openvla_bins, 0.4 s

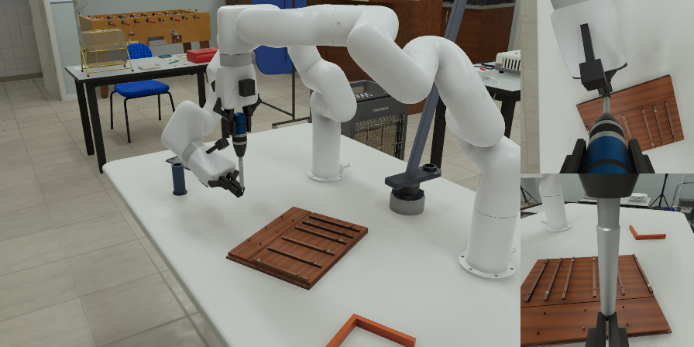R -66 38 1345, 71 56 -42, -66 31 -69, 2. L -54 -125 1259, 3 92 39, 81 -25 52, 37. Camera 688, -3 -92 -39

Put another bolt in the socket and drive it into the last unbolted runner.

128 128 128 128 128 128 0 128 128 128 130 182 151 79
